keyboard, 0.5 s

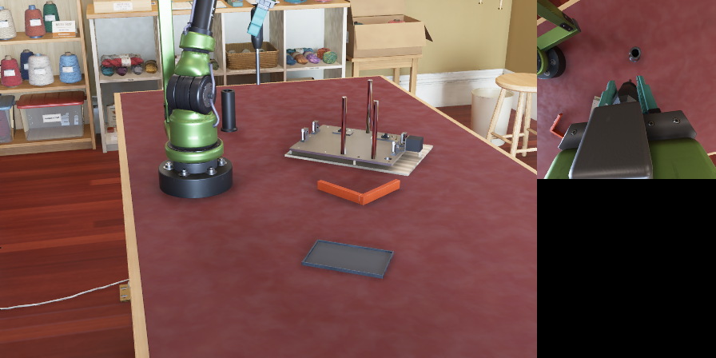R -43 327 1901, -38 92 0, 0 0 100, 37. Camera 617, 0 37 93, 100 1 0

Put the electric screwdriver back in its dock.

> a75 f7 w26 q7 x16
